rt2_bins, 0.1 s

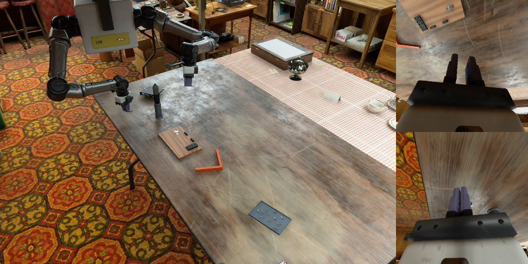R 278 6 61, 2 2 -100, -64 77 0, 2. L 480 337 279, 4 -9 -100, -96 26 -6, 20. Base. Camera 1881 -34 1083, -76 23 -62, 30 95 -2

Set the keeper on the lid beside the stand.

0 138 133 136 140 118 117 254 128 119 127 123 122 107 202 128 128 128
